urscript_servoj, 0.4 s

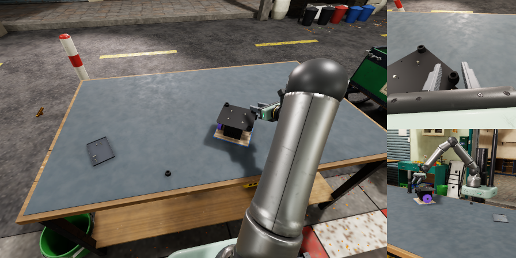R joints 31 39 -13 104 105 57 42, 627 -281 151, 88 25 -41, 28 -96 2, 38. Torso joints 440. Base. Camera 12 135 694, 69 -13 -71, -18 -98 0
servoj([0.5408, 0.6826, -0.2186, 1.8139, 1.8274, 0.9940, 0.7298])
rq_move(168)
set_torso([0.440])
set_base([0.000, 0.000, 0.0000])

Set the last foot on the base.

servoj([0.4939, 0.5890, -0.2529, 1.8184, 1.5938, 1.0256, 0.5769])
rq_move(138)
